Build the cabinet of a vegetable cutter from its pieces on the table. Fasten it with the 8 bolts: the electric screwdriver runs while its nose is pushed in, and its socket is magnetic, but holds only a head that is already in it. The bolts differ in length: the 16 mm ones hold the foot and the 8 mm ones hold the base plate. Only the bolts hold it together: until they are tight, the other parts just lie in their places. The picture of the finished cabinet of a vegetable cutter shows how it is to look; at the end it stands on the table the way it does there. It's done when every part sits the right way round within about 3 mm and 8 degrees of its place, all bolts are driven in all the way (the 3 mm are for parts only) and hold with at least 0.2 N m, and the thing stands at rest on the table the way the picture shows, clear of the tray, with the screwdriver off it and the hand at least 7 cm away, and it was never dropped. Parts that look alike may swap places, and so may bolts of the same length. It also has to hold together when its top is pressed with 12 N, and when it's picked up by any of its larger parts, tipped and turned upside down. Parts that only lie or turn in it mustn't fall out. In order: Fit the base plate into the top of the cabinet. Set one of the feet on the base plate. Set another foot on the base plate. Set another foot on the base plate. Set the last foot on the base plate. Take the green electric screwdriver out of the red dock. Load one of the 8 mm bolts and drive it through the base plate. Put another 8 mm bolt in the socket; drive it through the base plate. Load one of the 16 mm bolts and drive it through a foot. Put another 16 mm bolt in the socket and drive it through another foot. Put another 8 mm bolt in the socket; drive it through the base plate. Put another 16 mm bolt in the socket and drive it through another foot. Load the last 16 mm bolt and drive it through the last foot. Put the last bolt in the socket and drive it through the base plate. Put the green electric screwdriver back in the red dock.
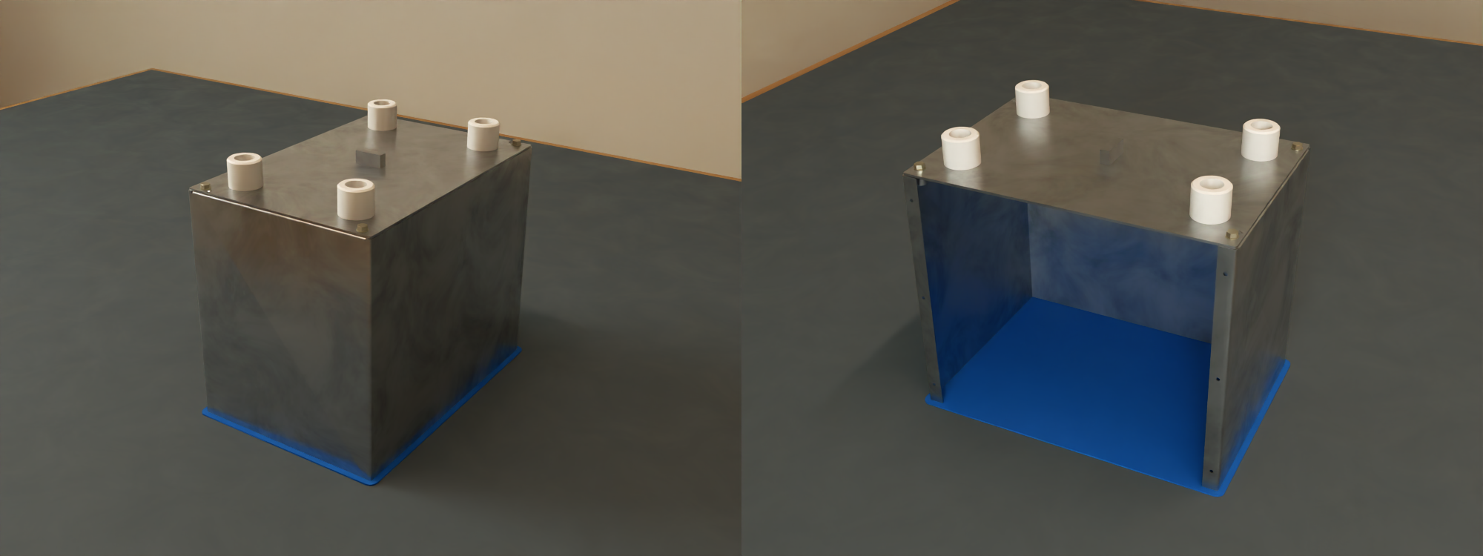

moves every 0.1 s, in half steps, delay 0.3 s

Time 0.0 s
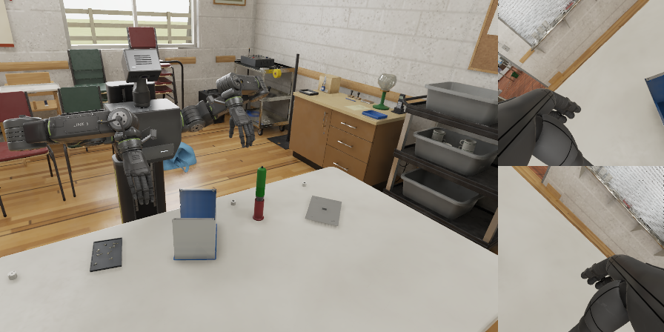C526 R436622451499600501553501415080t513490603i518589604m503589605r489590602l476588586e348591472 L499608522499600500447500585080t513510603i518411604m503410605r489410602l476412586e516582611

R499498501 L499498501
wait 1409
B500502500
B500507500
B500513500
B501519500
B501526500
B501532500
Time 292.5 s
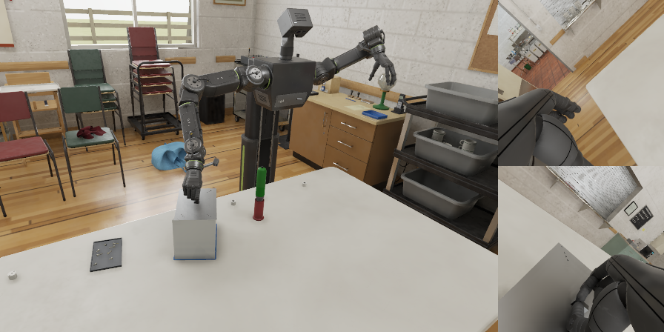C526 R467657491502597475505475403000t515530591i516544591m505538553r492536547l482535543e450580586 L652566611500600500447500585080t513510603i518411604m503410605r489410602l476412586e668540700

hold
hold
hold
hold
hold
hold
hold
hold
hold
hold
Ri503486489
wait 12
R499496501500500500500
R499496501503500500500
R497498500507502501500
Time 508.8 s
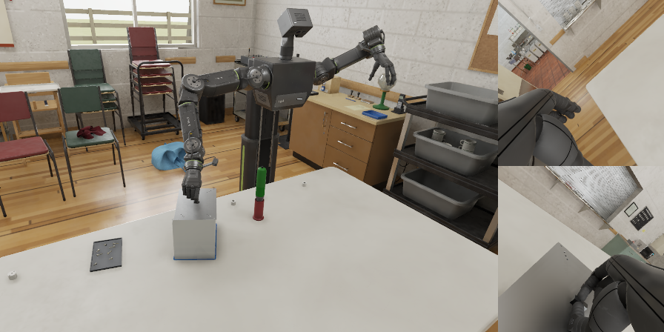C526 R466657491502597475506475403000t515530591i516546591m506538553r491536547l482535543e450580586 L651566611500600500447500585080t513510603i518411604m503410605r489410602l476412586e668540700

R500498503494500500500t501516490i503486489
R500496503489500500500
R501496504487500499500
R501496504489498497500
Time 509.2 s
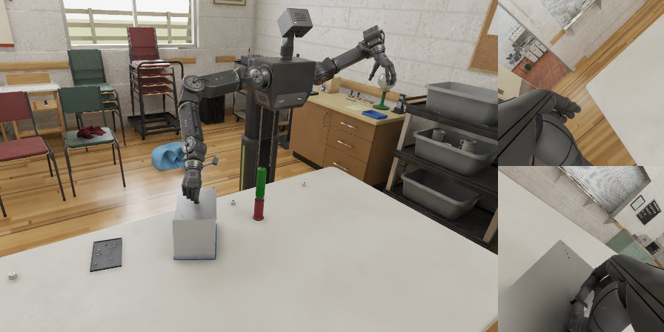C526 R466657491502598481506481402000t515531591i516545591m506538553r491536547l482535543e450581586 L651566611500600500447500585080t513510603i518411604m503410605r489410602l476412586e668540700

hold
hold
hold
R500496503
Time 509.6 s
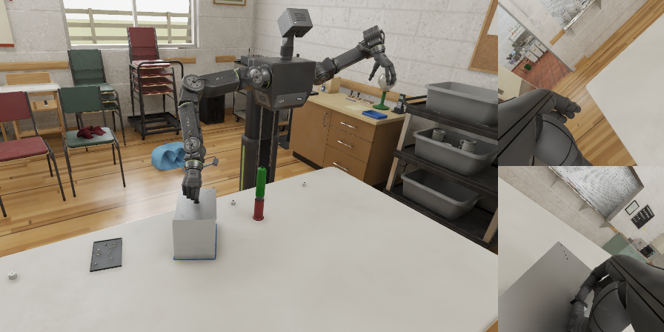C526 R466657491502597476505476403000t515530591i516545591m506538553r491536547l482535543e450580586 L651566611500600500447500585080t513510603i518411604m503410605r489410602l476412586e668540700

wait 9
Ri503486489
hold
hold
hold
hold
Rt502516490
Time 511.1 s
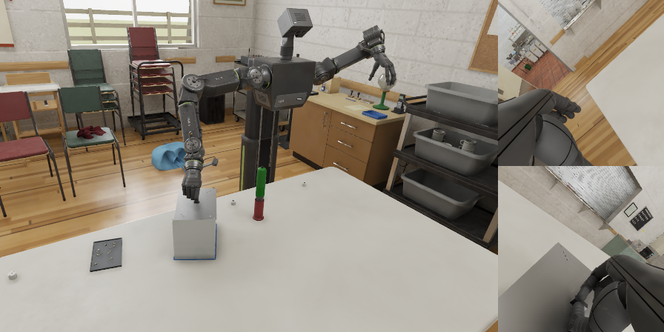C526 R466657491503597474506474404000t514530591i516546591m506538553r491536547l482535543e449580586 L651566611500600500447500585080t513510603i518411604m503410605r489410602l476412586e668540700

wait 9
Ri503486490
R500496503501500501500
R497498500507502501500
R497498500513502501500t502516489
R500498500513500501500
R501500501i503487490
R500498503500500500500
R500498503492500500500
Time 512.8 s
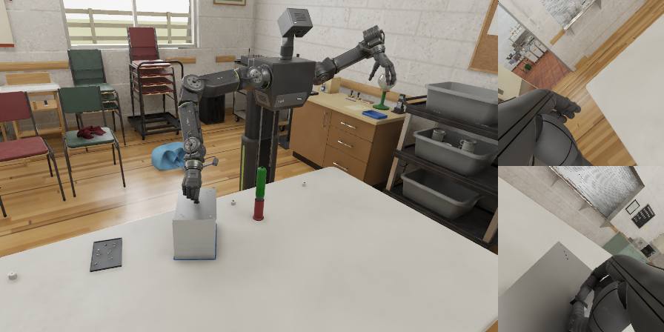C526 R466657491502597477505477403000t514530591i516545591m506538553r491536547l482535543e450580586 L652566611500600500447500585080t513510603i518411604m503410605r489410602l476412586e668540700

R500496503487500499500
R500496503487498499500
R500496503490498499500
hold
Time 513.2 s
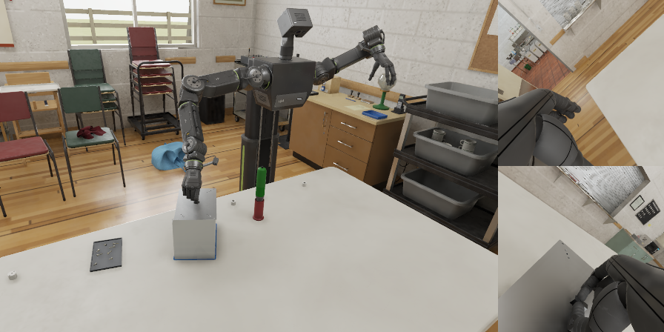C526 R466657491501598480505480402000t514530591i516545591m506538553r491536547l482535543e450581586 L651566611500600500447500585080t513510603i518411604m503410605r489410602l476412586e668540700

hold
hold
hold
hold
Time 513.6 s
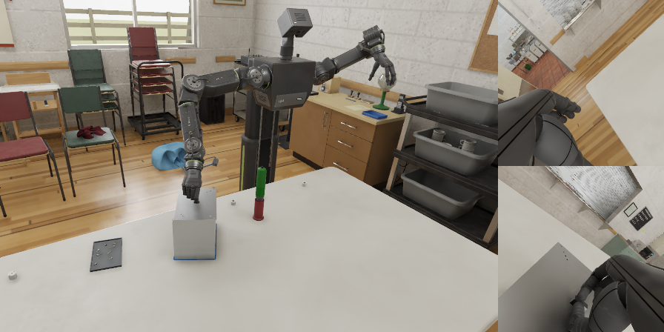C526 R466657491502597474506474404000t514530591i516545591m506538553r491536547l482535543e450580586 L651566611500600500447500585080t513510603i518411604m503410605r489410602l476412586e668540700

hold
hold
Rt502517489
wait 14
Ri503487491
hold
hold
hold
hold
hold
R500496503501500499500
R499496501506500500500
R497498500510502501500
R500498500513500501500
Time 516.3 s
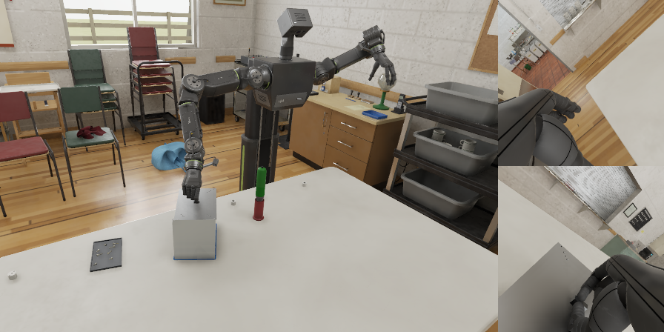C526 R466657491502597474506474404000t514530591i516545591m506538553r491536547l482535543e450580586 L651566611500600500447500585080t513510603i518411604m503410605r489410602l476412586e668540700

hold
hold
R499498501497500500500
R500498503490500499500t502517488
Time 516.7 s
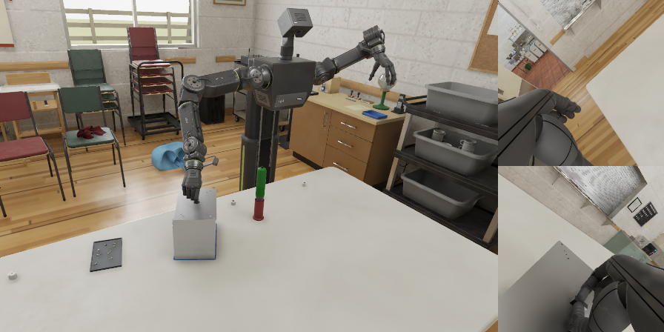C526 R466657491502598479505479402000t514530591i516545591m506538553r491536547l482535543e450581586 L652566611500600500447500585080t513510603i518411604m503410605r489410602l476412586e668540700

R500496503500500500500
hold
hold
hold
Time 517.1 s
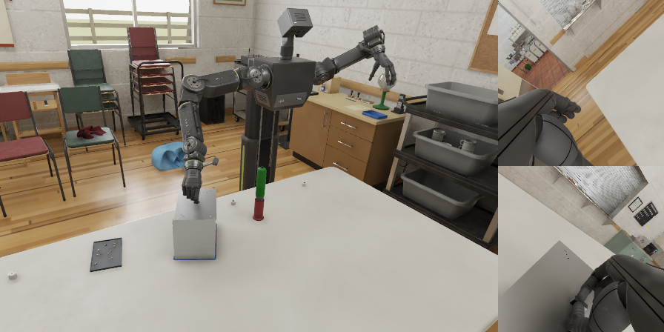C526 R466657491502598479505479402000t514530591i516545591m506538553r491536547l482535543e450581586 L652566611500600500447500585080t513510603i518411604m503410605r489410602l476412586e668540700

hold
hold
hold
hold
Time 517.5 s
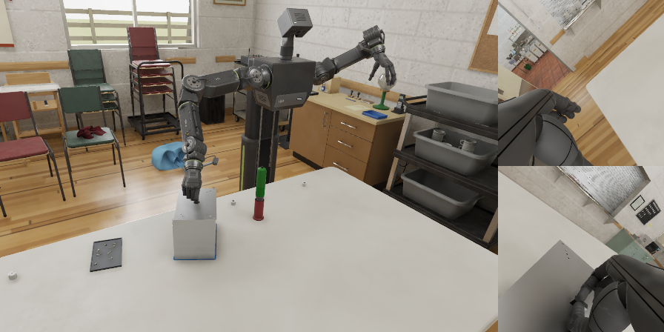C526 R466657491502598481505481402000t514530591i516545591m506538553r491536547l482535543e450581586 L651566611500600500447500585080t513510603i518411604m503410605r489410602l476412586e668540700

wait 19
R500498503501500501500i503488492
R499498501503500500500
R500500500504500501500
hold
R499500501500500500500
R499500501494500500500
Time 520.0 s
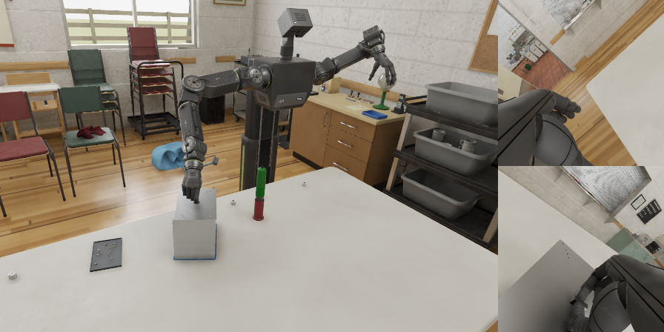C526 R466657491502598482505482402000t514531591i516545591m506538553r491536547l482535543e450581586 L651566611500600500447500585080t513510603i518411604m503410605r489410602l476412586e668540700

R499498501489500500500
R500496503500500500500
hold
hold
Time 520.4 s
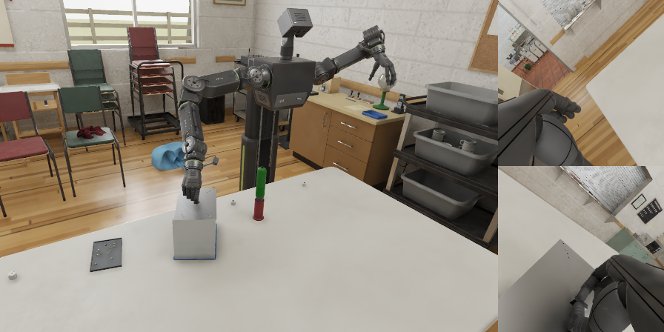C526 R466657491501598482505482402000t514530591i516545591m506538553r491536547l482535543e450581586 L652566611500600500447500585080t513510603i518411604m503410605r489410602l476412586e668540700

hold
hold
hold
hold
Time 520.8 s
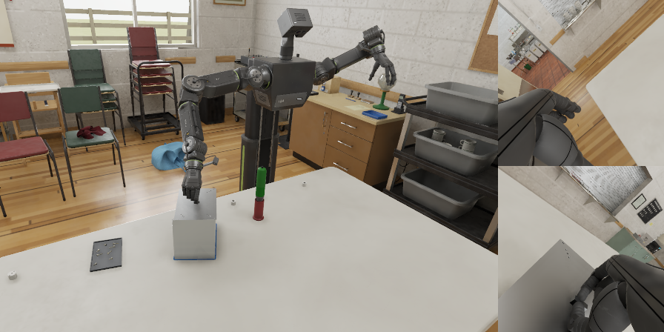C526 R466657491501598482505482402000t514531591i516545591m506538553r491536547l482535543e450581586 L651566611500600500447500585080t513510603i518411604m503410605r489410602l476412586e668540700

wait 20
Rt503517487
hold
R500498503500500500500
hold
R500500500503500500500t502517488
R499502501
R499502501501500499500
R500498503497500500500
R500498500
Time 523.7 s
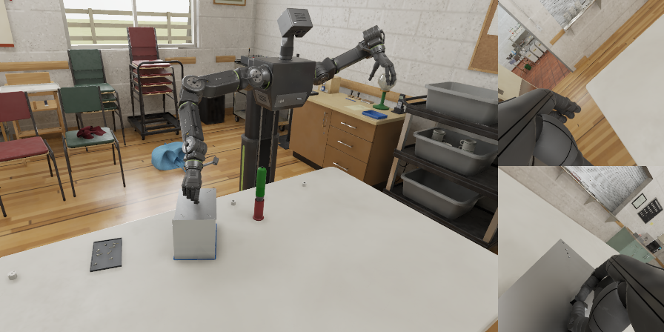C526 R466657491501598482505482402000t515531590i516545591m506538553r491536547l482535543e450581586 L651566611500600500447500585080t513510603i518411604m503410605r489410602l476412586e668540700

hold
hold
hold
hold
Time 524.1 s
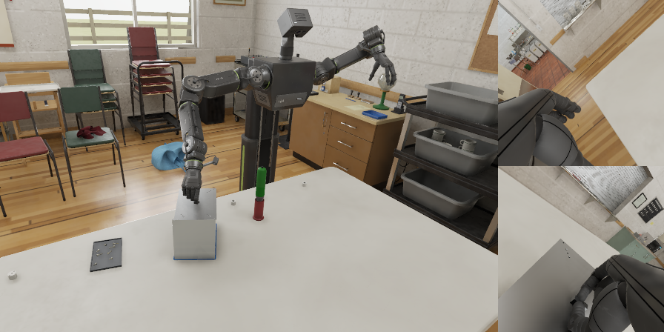C526 R466657491501598482505482402000t515531590i516545591m506538553r491536547l482535543e450581586 L652566611500600500447500585080t513510603i518411604m503410605r489410602l476412586e668540700

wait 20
R500498500499500499500
R500500500
R500500500500500497500
hold
R499502499
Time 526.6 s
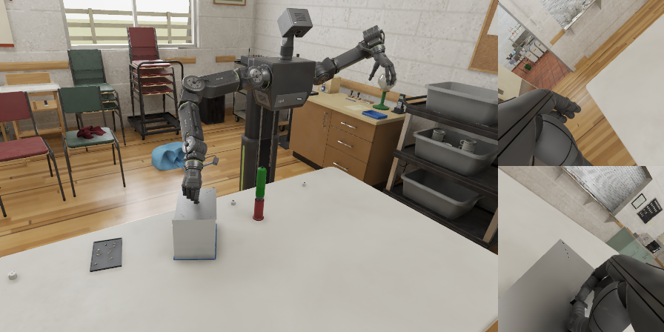C526 R466657491501598482505482402000t515531590i516545591m506538553r491536547l482535543e450581586 L652566611500600500447500585080t513510603i518411604m503410605r489410602l476412586e668540700

R497500500494500500500
R497500500489500500500
R497498500484500499500
R499498499486500497500
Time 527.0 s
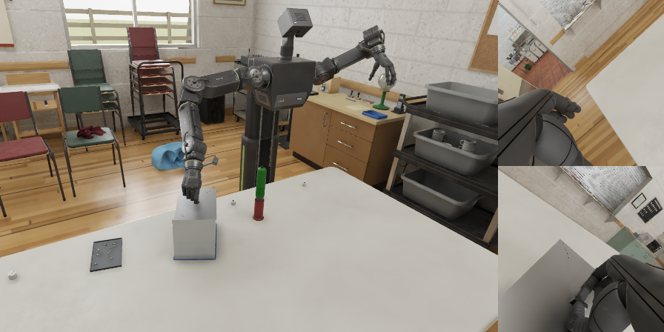C526 R466657491502598482505482402000t515531590i516545591m506538553r491536547l482535543e450581586 L652566611500600500447500585080t513510603i518411604m503410605r489410602l476412586e668540700

R499498501503500500500
hold
R499498501510500501500
hold
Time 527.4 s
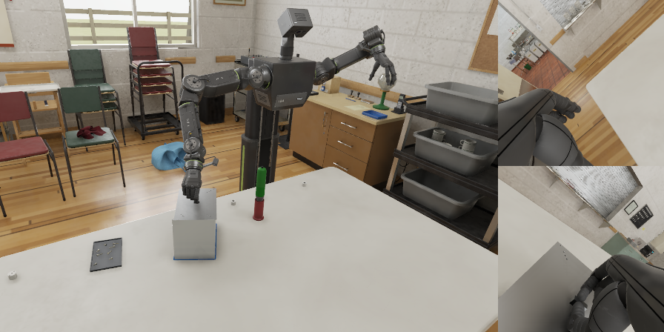C526 R466657491502597475505475403000t515530590i516545591m506538553r491536547l482535543e450581586 L652566611499600500447500585080t513510603i518411604m503410605r489410602l476412586e668540700

R499498501
hold
hold
hold
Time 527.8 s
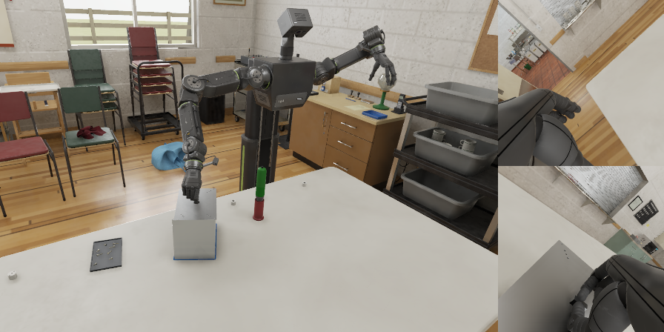C526 R466657491502598480504480402000t515530590i516545591m506538553r491536547l482535543e450581586 L652566611500600500447500585080t513510603i518411604m503410605r489410602l476412586e668540700

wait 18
R499500501503500500500
hold
R499500501506500500500
R497500500501500501500
R497500500496500501500
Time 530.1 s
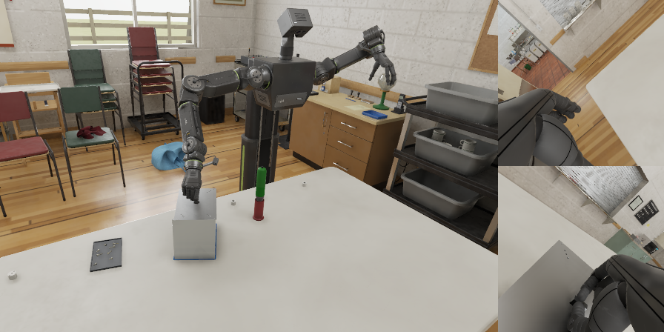C526 R466657491502598480504480402000t515530590i516545591m506538553r491536547l482535543e450581586 L652566611500600500447500585080t513510603i518411604m503410605r489410602l476412586e668540700

R497498503489500500500
R499498501487500499500
R499500501489500497500
R499498501491500497500
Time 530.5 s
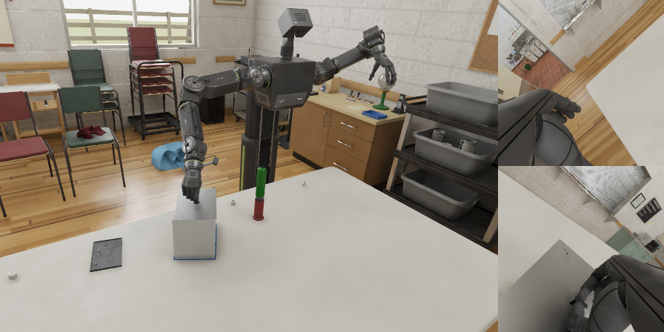C526 R466657491501598481504481402000t515530590i516545591m506538553r491536547l482535543e450581586 L652566611499600500447500585080t513510603i518411604m503410605r489410602l476412586e668540700

hold
R499498501501500501500
hold
hold
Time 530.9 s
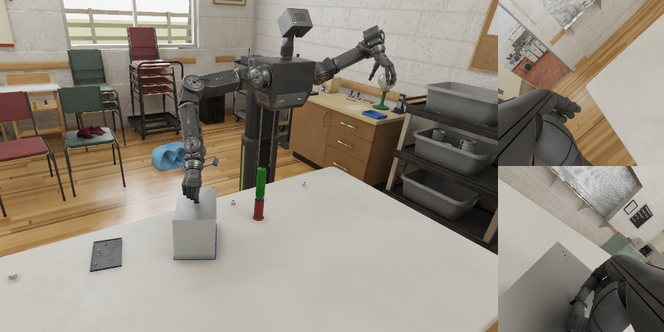C526 R466657491502597475504475403000t515530590i516545591m506538553r491536547l482535543e450581586 L651566611500600500447500585080t513510603i518411604m503410605r489410602l476412586e668540700

hold
hold
hold
hold
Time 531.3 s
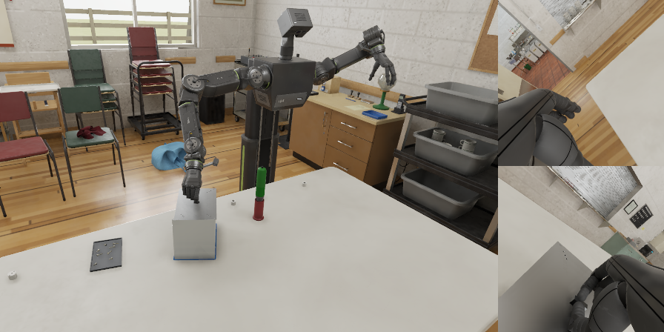C526 R466657491502597476504476403000t515530590i516545591m506538553r491536547l482535543e450580586 L652566611500600500447500585080t513510603i518411604m503410605r489410602l476412586e668540700

hold
hold
hold
hold
hold
hold
hold
Rt502517489
Ri503488491
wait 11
R499498501503500500500
hold
R497498500508500500500
R497500500513500501500
R499500501513500501500
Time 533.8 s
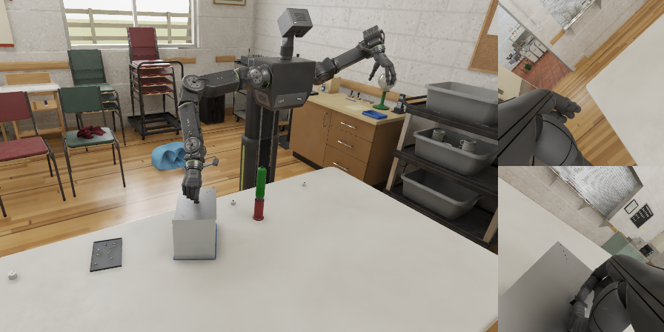C526 R466657491502597476504476403000t515530590i516545591m506538553r491536547l482535543e450580586 L651566611500600500447500585080t513510603i518411604m503410605r489410602l476412586e668540700

hold
R499500501500500500500
R499498501493500499500
R500496503489500500500
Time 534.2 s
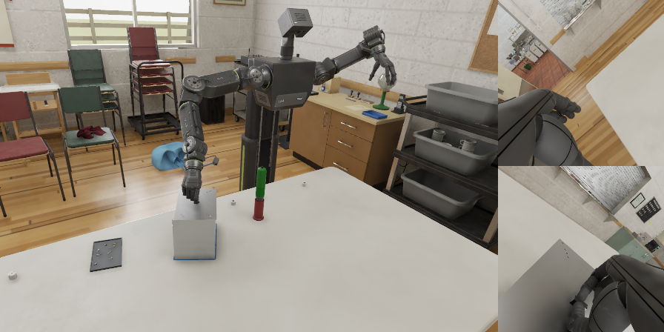C526 R466657491501598482504482402000t515530590i516545591m506538553r491536547l482535543e450581586 L652566611499600500447500585080t513510603i518411604m503410605r489410602l476412586e668540700

R500496503487500499500
hold
hold
hold
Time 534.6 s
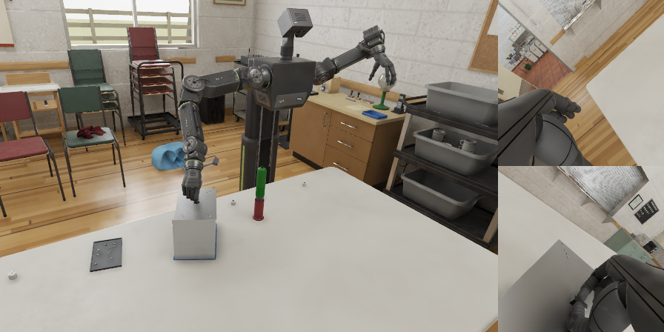C526 R466657491501598479504479402000t515530590i516545591m506538553r491536547l482535543e450581586 L652566611500600500447500585080t513510603i518411604m503410605r489410602l476412586e668540700

hold
hold
hold
hold
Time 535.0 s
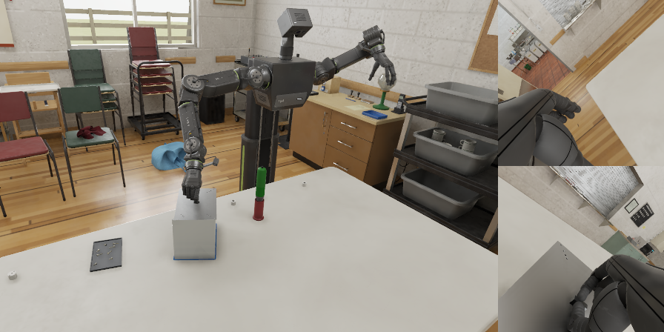C526 R466657491502597477504477403000t514530590i516545591m506538553r491536547l482535543e450580586 L651566611500600500447500585080t513510603i518411604m503410605r489410602l476412586e668540700

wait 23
R499498501503500500500
R497498500507500501500
R499500501513500501500
R499500501511500500500t502517490
hold
R499498501497500500500
R500496503500500500500
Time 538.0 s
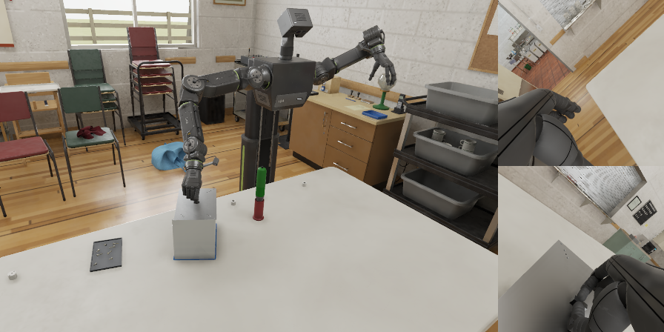C526 R466657491501598480504480402000t515530590i516545591m506538553r491536547l482535543e450581586 L652566611500600500447500585080t513510603i518411604m503410605r489410602l476412586e668540700

hold
Ri503487490
hold
hold
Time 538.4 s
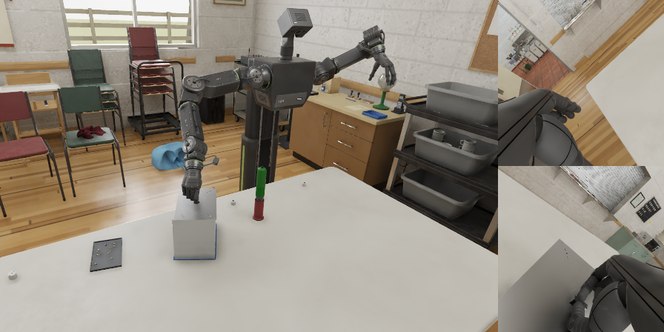C526 R466657491501598482504482402000t514531590i516545591m506538553r491536547l482535543e450581586 L652566611500600500447500585080t513510603i518411604m503410605r489410602l476412586e668540700

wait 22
R500498503
hold
R500500503501500499500
R499502501500500500500
R497502503497500500500
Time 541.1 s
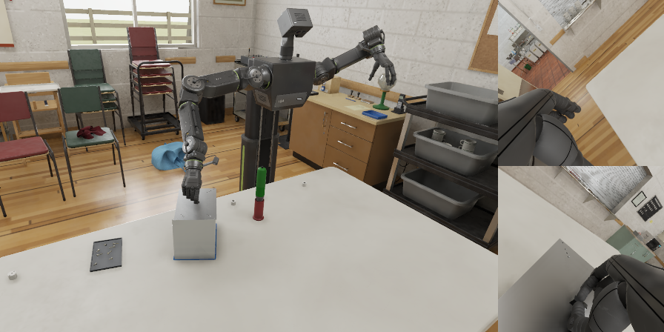C526 R466657491501599483504483402000t515531591i516545591m506538553r491536547l482535543e450581586 L651566611500600500447500585080t513510603i518411604m503410605r489410602l476412586e668540700

R497500503492500500500
R500496503500500500500
hold
hold
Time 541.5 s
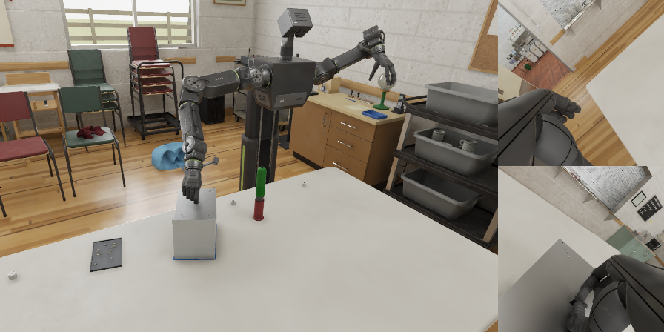C526 R466657491501598483504483402000t515531590i516545591m506538553r491536547l482535543e450581586 L652566611500600500447500585080t513510603i518411604m503410605r489410602l476412586e668540700

hold
hold
hold
hold
